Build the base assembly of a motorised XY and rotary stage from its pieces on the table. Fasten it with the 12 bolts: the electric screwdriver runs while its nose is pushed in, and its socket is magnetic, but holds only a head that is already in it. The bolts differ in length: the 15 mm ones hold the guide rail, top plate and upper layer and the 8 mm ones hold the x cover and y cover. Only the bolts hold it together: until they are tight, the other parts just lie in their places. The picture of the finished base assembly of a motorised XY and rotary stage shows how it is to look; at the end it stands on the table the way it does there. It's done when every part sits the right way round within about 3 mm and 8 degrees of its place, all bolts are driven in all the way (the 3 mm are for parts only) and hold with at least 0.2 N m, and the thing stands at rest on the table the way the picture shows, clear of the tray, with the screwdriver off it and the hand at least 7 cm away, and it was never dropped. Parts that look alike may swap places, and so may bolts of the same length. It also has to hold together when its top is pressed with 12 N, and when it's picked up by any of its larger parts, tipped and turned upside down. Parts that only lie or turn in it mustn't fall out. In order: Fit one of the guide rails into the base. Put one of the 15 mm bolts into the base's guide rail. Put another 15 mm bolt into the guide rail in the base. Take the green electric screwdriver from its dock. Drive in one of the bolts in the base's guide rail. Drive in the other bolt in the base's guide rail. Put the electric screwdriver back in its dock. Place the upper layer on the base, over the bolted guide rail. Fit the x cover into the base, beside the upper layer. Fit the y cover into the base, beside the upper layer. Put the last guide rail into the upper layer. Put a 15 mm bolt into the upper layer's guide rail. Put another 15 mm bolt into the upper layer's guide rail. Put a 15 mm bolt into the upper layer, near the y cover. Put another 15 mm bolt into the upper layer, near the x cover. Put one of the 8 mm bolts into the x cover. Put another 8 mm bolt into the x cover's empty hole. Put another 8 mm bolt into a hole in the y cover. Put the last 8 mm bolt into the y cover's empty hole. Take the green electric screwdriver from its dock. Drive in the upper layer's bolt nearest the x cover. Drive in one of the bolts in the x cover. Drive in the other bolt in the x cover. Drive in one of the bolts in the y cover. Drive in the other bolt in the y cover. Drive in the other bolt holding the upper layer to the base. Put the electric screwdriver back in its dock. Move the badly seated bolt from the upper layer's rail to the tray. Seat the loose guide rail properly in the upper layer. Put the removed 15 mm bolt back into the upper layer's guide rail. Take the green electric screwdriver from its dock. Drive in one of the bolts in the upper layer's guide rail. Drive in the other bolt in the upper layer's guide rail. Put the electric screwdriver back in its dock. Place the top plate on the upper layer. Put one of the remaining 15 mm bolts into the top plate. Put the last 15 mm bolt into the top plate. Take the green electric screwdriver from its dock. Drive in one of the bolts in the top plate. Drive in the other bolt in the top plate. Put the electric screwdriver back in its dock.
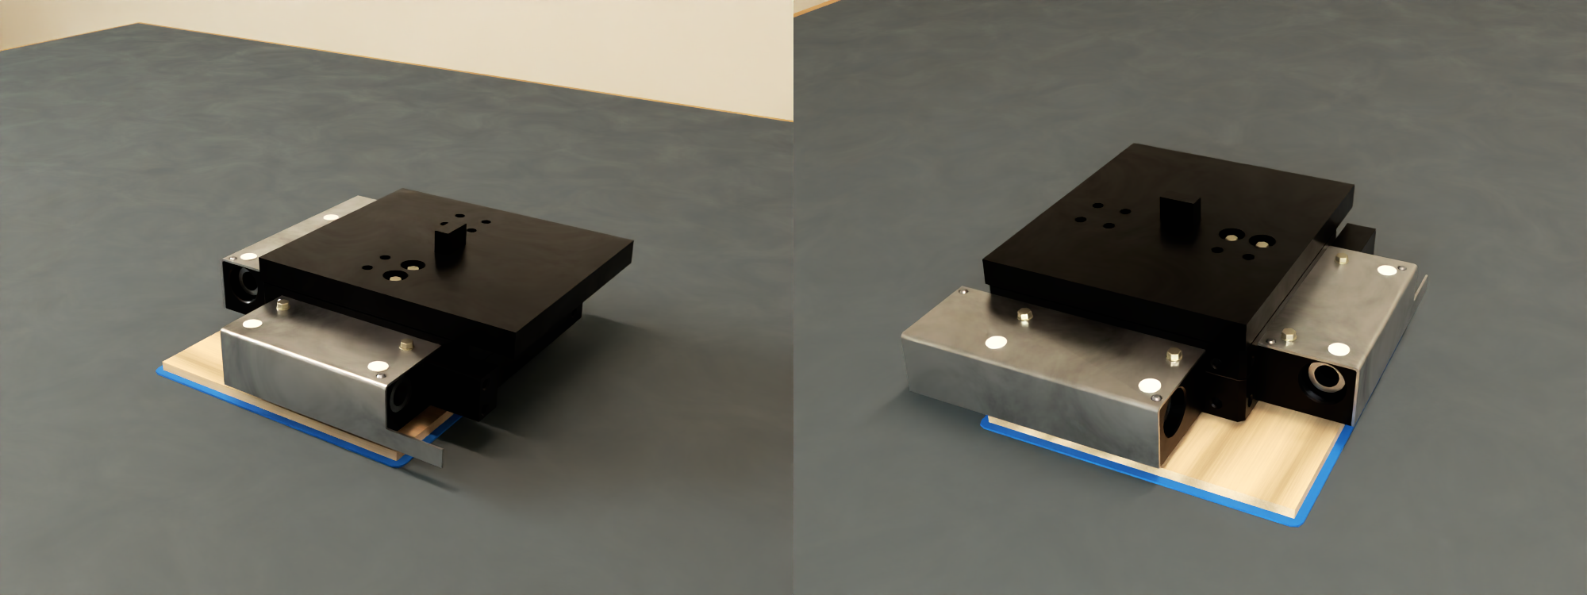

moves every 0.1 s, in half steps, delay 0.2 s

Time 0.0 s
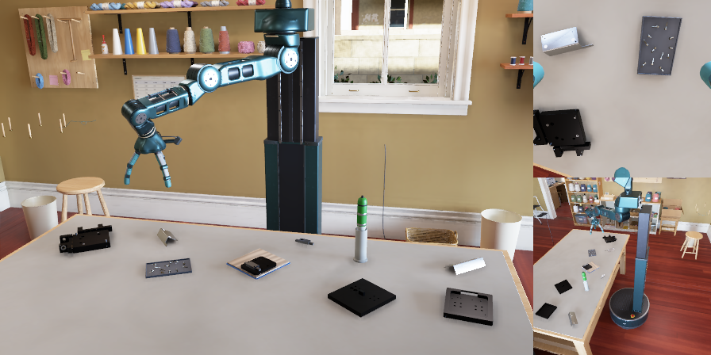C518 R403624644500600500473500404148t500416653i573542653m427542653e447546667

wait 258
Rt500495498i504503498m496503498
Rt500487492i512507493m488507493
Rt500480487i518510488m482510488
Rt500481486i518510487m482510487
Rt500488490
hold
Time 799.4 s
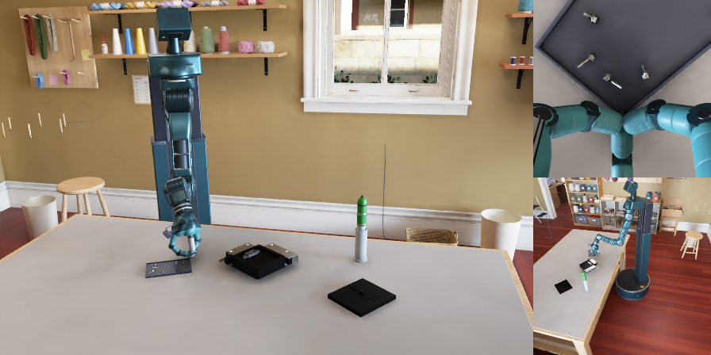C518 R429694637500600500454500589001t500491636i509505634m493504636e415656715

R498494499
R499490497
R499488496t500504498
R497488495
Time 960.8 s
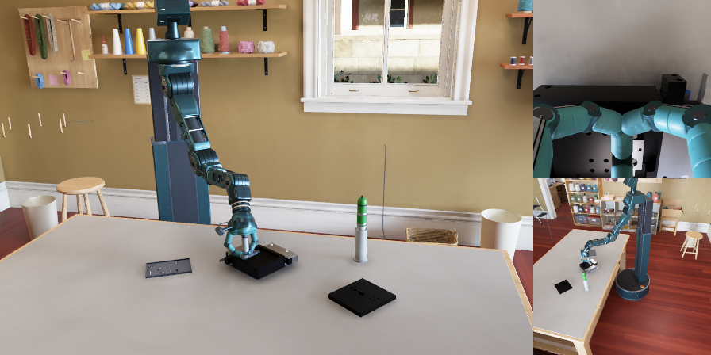C518 R477685616498600498478502598000t500492636i506504635m493504635e441625692

R500504500
hold
hold
hold
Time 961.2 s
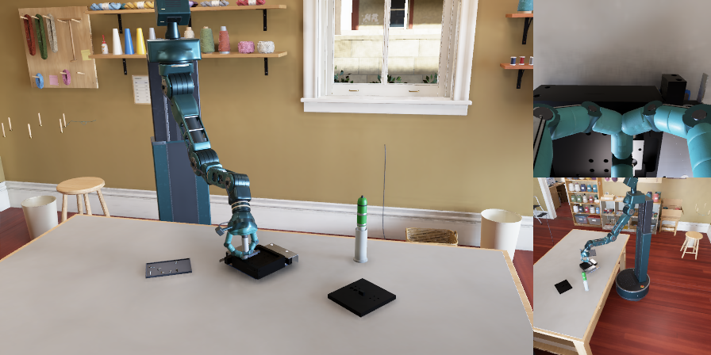C518 R477685616498600498478502598000t500492636i507504635m494504635e441625692

hold
hold
hold
hold
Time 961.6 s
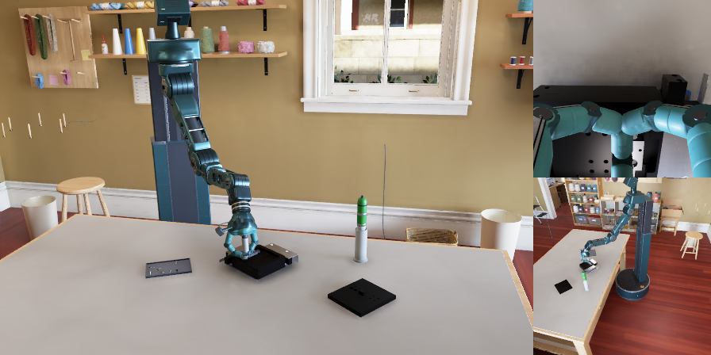C518 R477685616498600498478502598000t500492636i507504635m494504635e441625692

hold
R500498500
R498494499
R498492499
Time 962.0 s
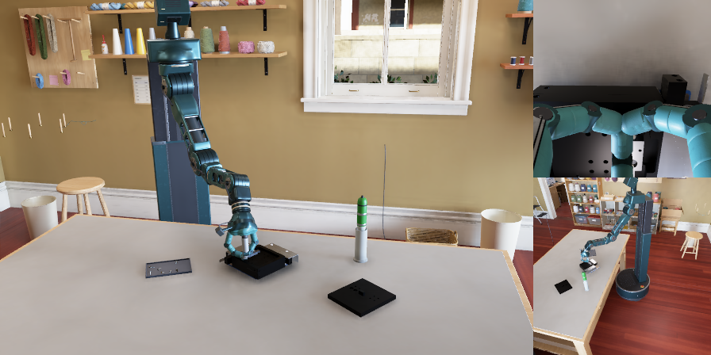C518 R477685616498600498478502598000t500492636i507504635m494504635e441625692

R500490500
R500490500
hold
hold
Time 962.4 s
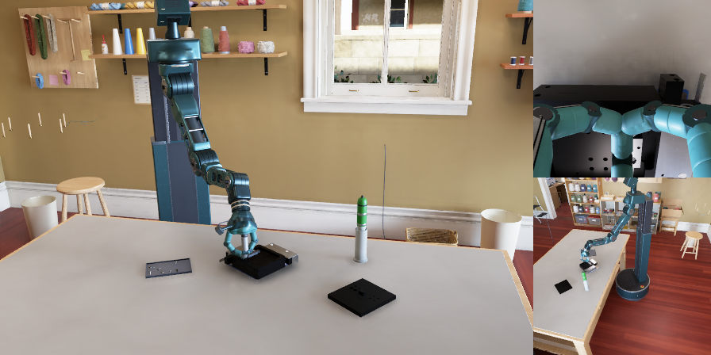C518 R476684616498600498478502598000t500492636i507504635m494504635e441625692

hold
hold
hold
hold
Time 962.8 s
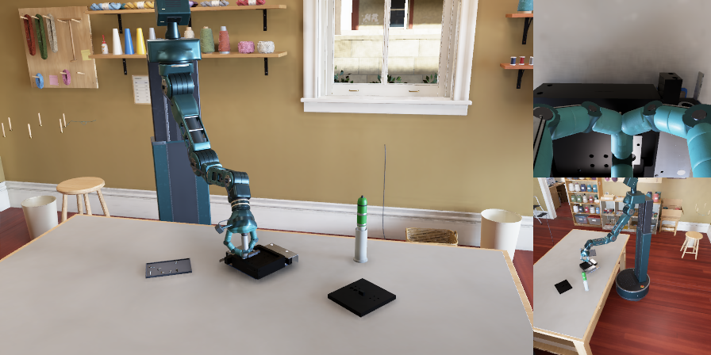C518 R476683616498600498478502598000t500492636i506504635m494504635e441625692

hold
hold
hold
hold
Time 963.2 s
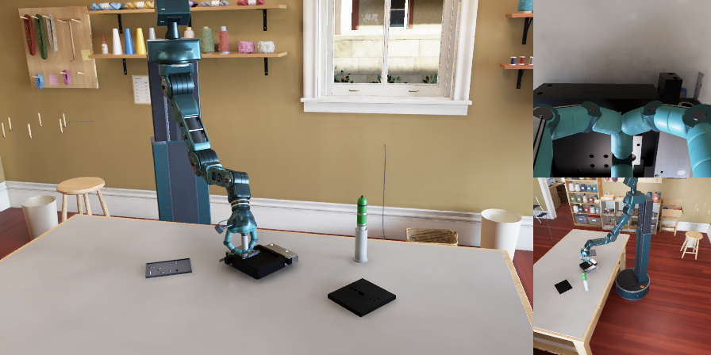C518 R476683616498600498478502598000t500492636i506504635m494504635e441625692

hold
hold
hold
R503502499
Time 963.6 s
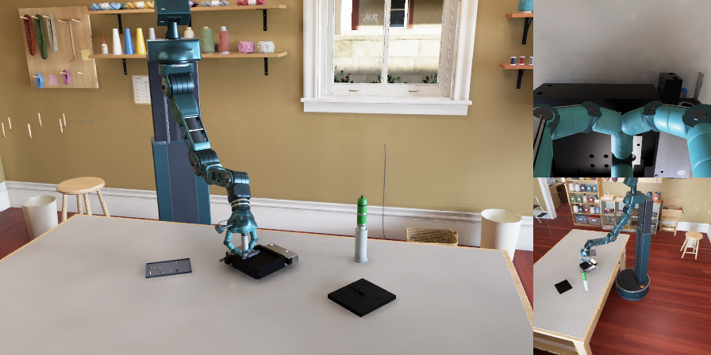C518 R476683616498600498478502598000t500492636i506504635m494504635e441625692

R504506499
hold
hold
hold
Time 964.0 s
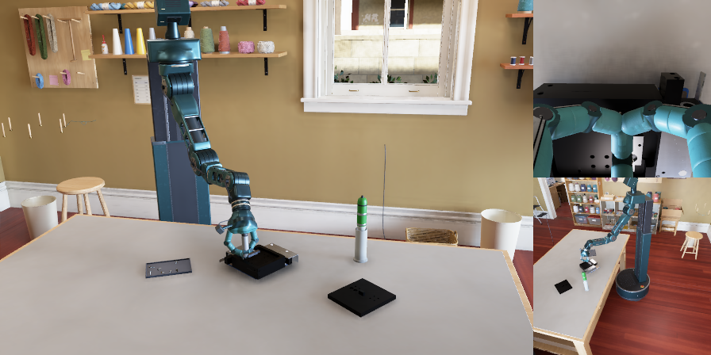C518 R477684616498600498478502598000t500492636i506504635m494504635e441625692

hold
hold
R500502500
R500504500
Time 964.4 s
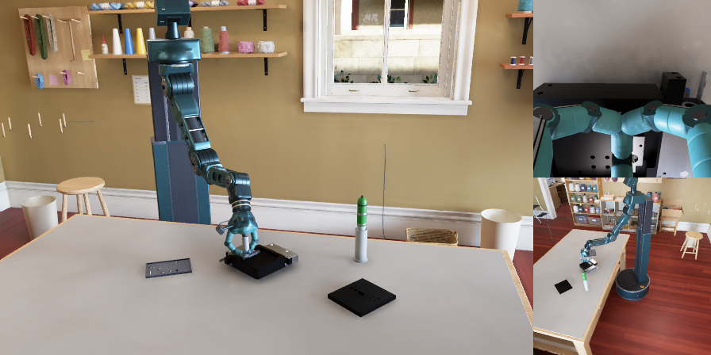C518 R477684616498600498478502598000t500492636i506504635m494504635e441625692

R500508500
hold
hold
hold
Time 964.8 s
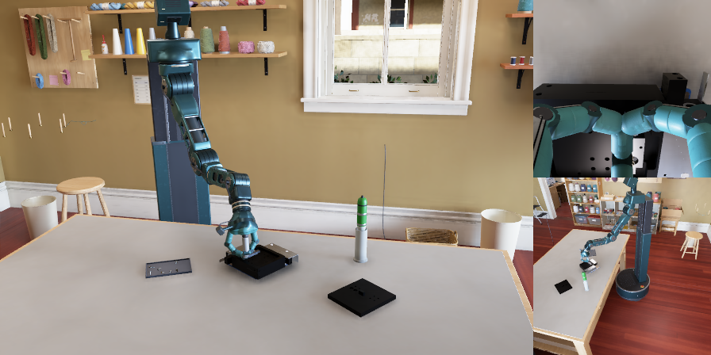C518 R477685616498600498478502598000t500492636i506504635m494504635e441625692

hold
hold
hold
hold
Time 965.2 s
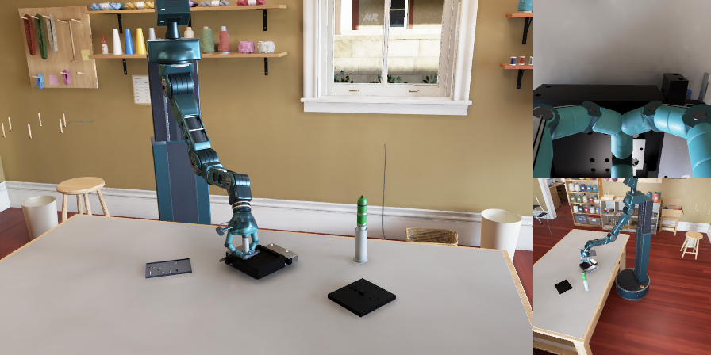C518 R477685616498600498478502598000t500492636i507504635m494504635e441625692

hold
R500498500
R500494500
R501492498
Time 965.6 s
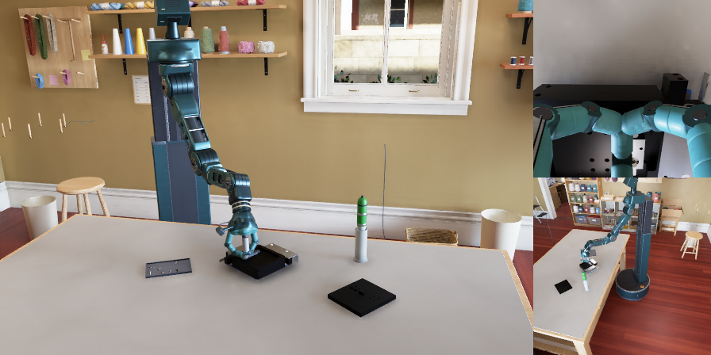C518 R477685616498600498478502598000t500492636i507504635m494504635e441625692

R500490500
R500492500
hold
hold
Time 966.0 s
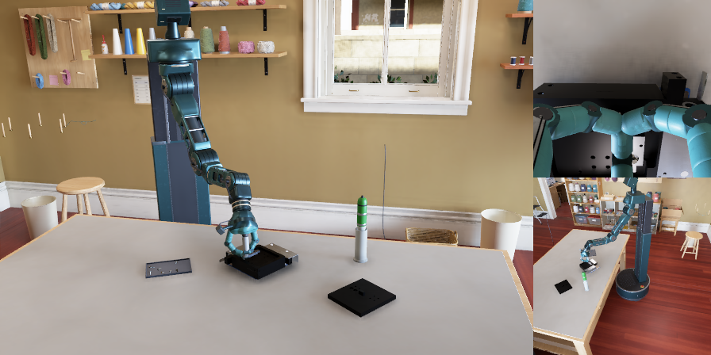C518 R477684616498600498478502598000t500492636i507504635m494504635e441625692

hold
hold
hold
hold
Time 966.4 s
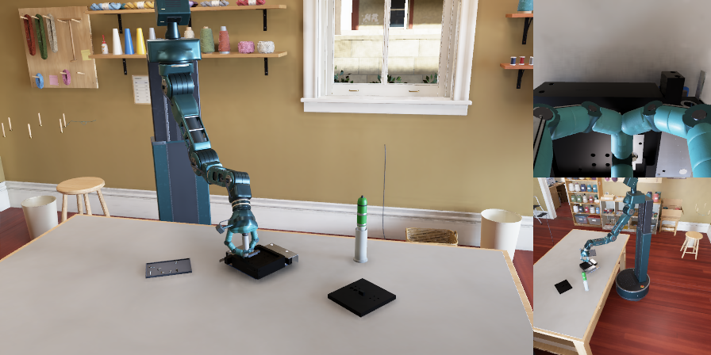C518 R477683616498600498478502598000t500492636i507504635m494504635e441625692

hold
hold
hold
hold
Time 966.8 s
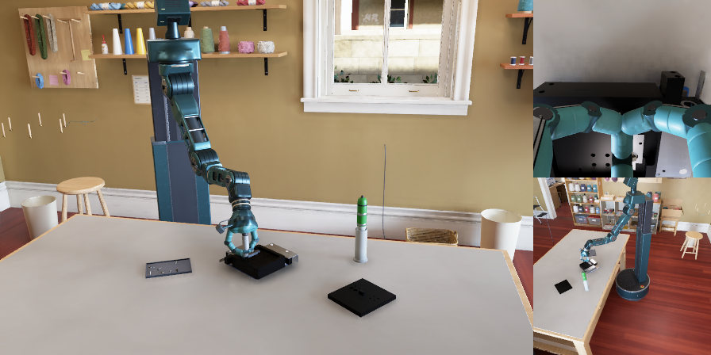C518 R477683616498600498478502598000t500492636i507504635m494504635e441625692

hold
hold
hold
hold
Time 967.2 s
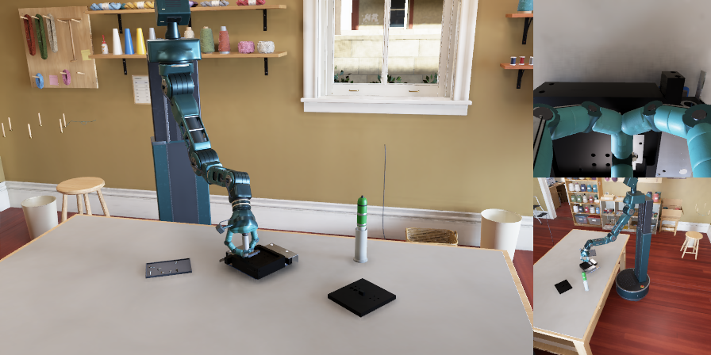C518 R477683616498600498478502598000t500492636i507504635m494504635e441625692

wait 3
R500496500
R500492500
R500490500
R500490500
R500490500
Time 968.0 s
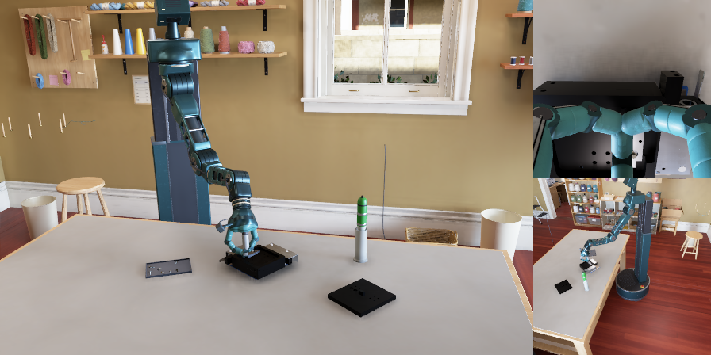C518 R477682616498600498478502598000t500492636i507504635m494504635e441625692

R500490500
R500494500
hold
hold
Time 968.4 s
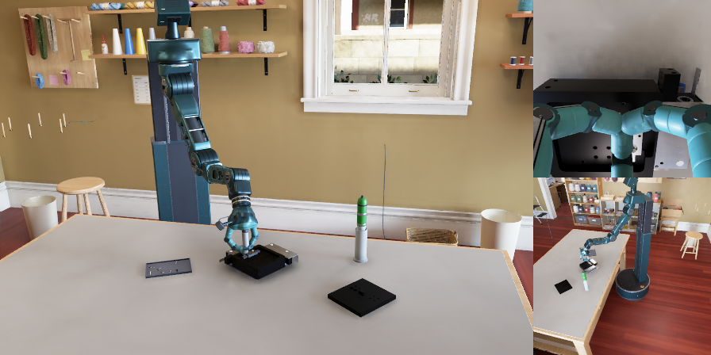C518 R477680616498600498478502598000t500492636i507504635m494504635e441625692

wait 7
R498486499503500499500t500503498i497498498m503498498
R496470501503500497500
R474470502503506497500i496498498
R441486508503516499500
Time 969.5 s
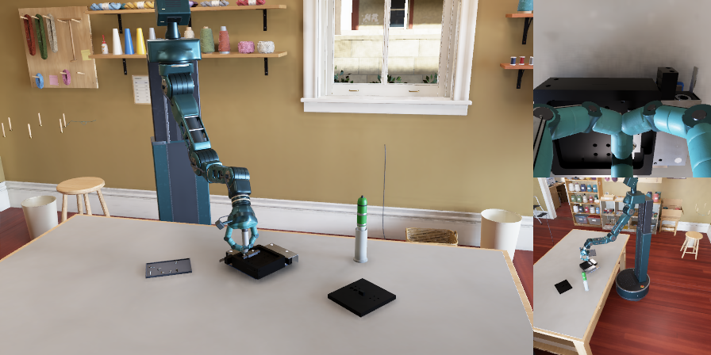C518 R477679616499600499478501598000t500493636i506504636m494504635e441625692

R415504508503522499500
R405514509500524500500
R400518509500524500500
R400518509500524500500
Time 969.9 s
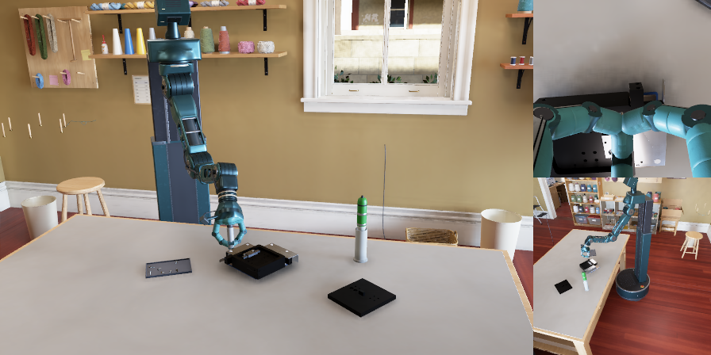C518 R464676617501600500489500599000t500493636i506504636m494504636e436628693

R400518509502524501500
R401518512501524503500
R401520512499524502500
R404520511500524500500i496498497
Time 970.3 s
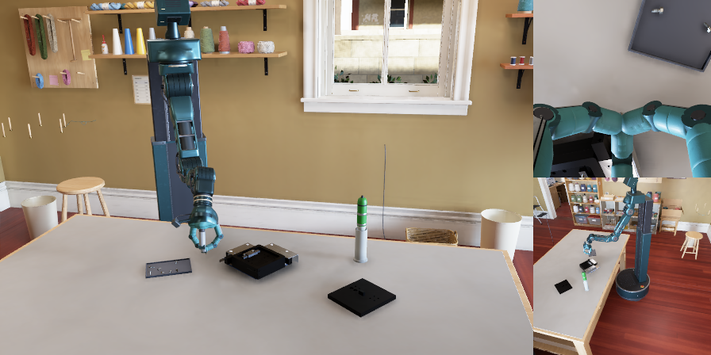C518 R444680619501600500506500600000t500493636i506504636m494504636e427634698

R406518509500524500500
R413516507499522502500
R435522506499516502500
R460528502500510500500
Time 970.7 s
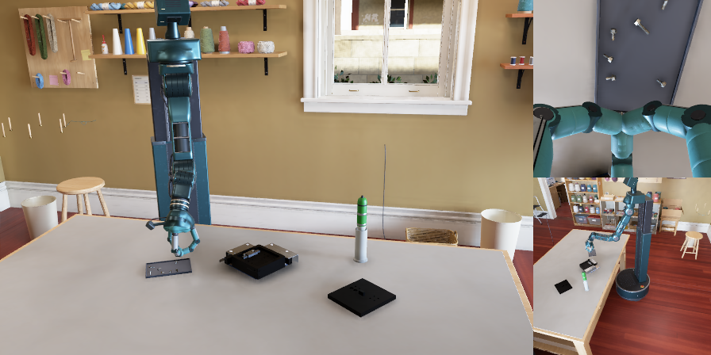C518 R424684622501600500523500597000t500493636i506504636m494503636e419637703

R480536502502506501500
R494534500
R498524499
R500510500
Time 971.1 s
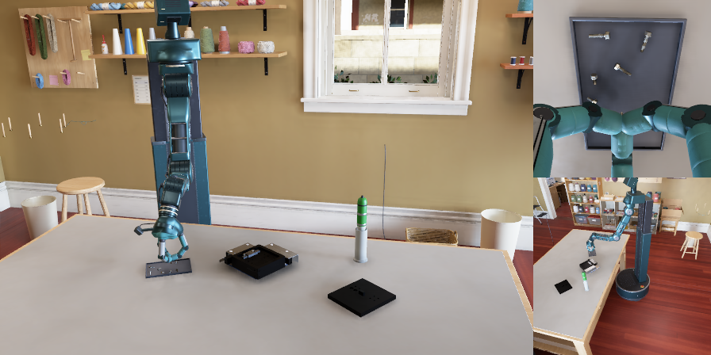C518 R416690622501600501530499595000t500493636i506504636m494503636e416638704

hold
hold
R500500500
hold
hold
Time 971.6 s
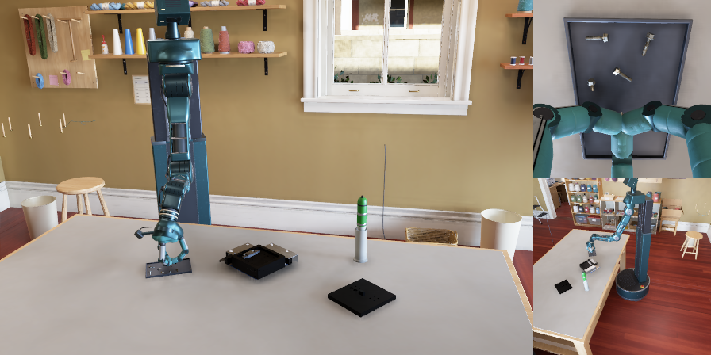C518 R416692622500600500530500595000t500493636i506504636m494504636e416638704

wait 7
R500504500
R500506500t500502499
hold
hold
hold
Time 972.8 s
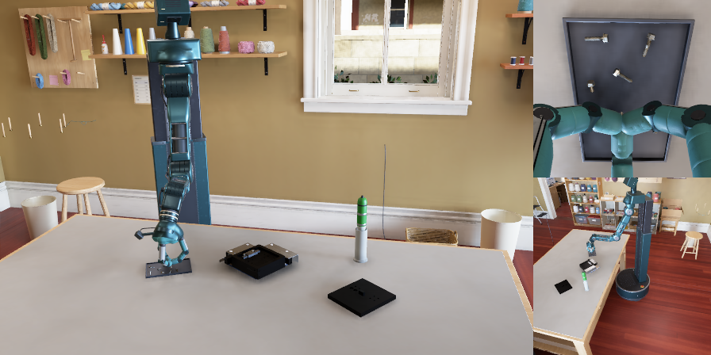C518 R416693622500600500530499595000t500493636i506504636m494504636e416638704

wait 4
Rt500501499i499499499m501499499
Rt500499500i501500500m499500500
Ri501501500m499501500
Rt500497500i502501500m498501500
Rt500495500i505503500m495503500
Rt500494500i505503500m494503500
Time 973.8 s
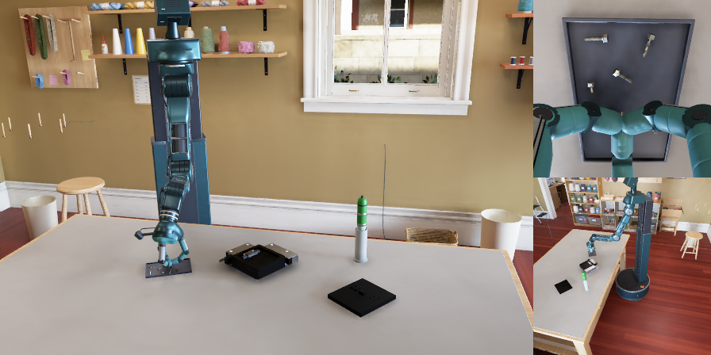C518 R416693622500600500530500595000t500492636i507504636m493504635e416638704

Rm495503501
hold
Ri501501501
Rt500498500i502501500m498501500
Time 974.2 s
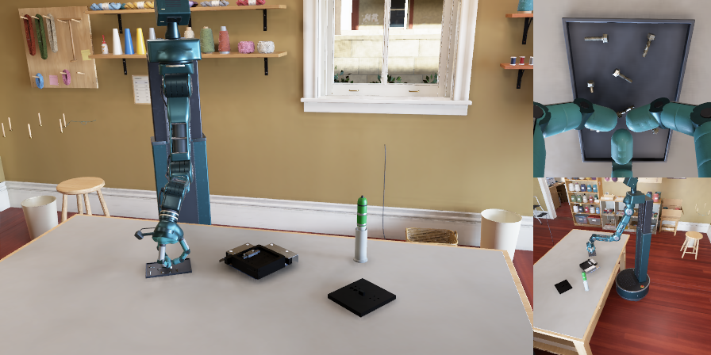C518 R416693622500600500530500595012t500485636i512507636m488507636e416638704

R500498500m499501500
R500496500i502501500m498501500
R500494500t500493500i507504500m494503500
R500492500m494504500
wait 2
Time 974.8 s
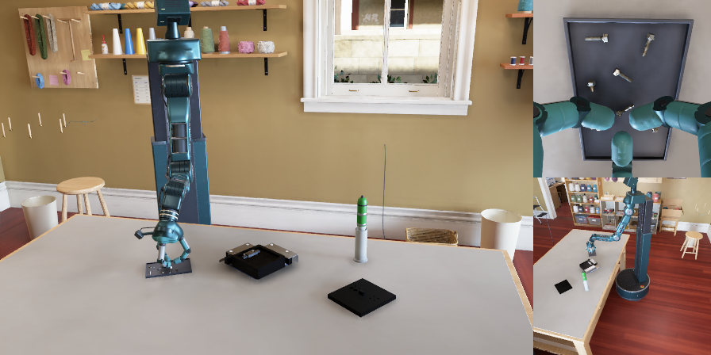C518 R416692622500600500530500595018t500482636i515509636m485509636e416638704

hold
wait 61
R500498500t500501500
R500490500504498506500t500503499i497498499m503498499
R501482498510498509500t500506498i494496497m507496497
